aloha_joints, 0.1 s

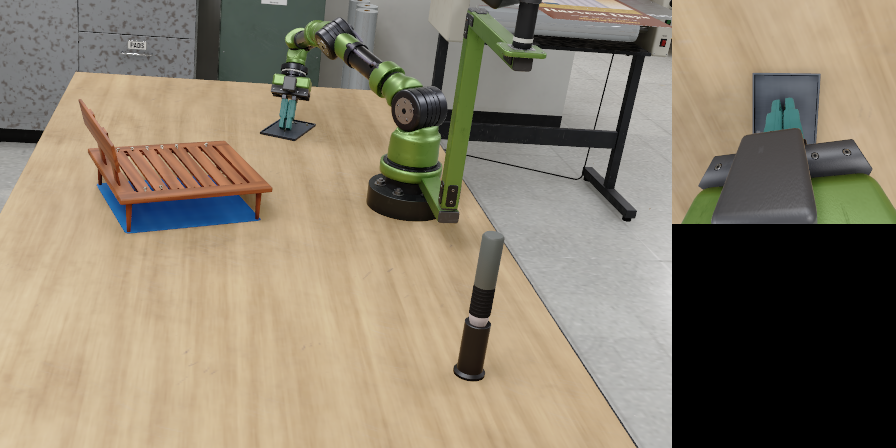R joints 57 72 -35 45 -91 -122 63, 230 -452 21, 12 48 -87, 97 -25 0, 6. Camera 432 1802 748, -14 -90 -40, -99 11 10
[0.998, 1.256, -0.617, 0.784, -1.592, -2.131, 1.104, 0.06]

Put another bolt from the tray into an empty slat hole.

[0.994, 1.247, -0.619, 0.797, -1.592, -2.128, 1.107, 0.00]
